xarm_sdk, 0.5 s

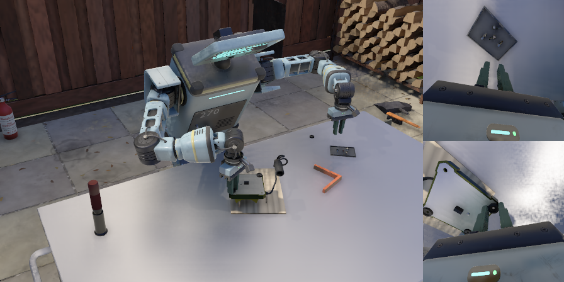R 524 -174 119, 0 0 -100, 42 -91 0, 22. L 346 494 90, -1 0 -100, -17 -98 1, 18. Base. Camera 1717 -903 1170, -75 40 -52, 48 88 0
right.set_servo_cartesian([523.7, -174.4, 119.3, 179.8, -0.1, 25.0])
right.set_gripper_position(173)
left.set_servo_cartesian([346.3, 494.4, 89.7, 179.7, 0.3, -10.0])
left.set_gripper_position(141)
base.move(0.0, 0.0, 0.0)

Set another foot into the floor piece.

right.set_servo_cartesian([523.1, -173.5, 114.9, 180.4, 0.2, 25.0])
right.set_gripper_position(0)
left.set_servo_cartesian([346.3, 494.4, 89.7, 179.7, 0.4, -10.0])
base.move(0.1, 0.0, 0.0)
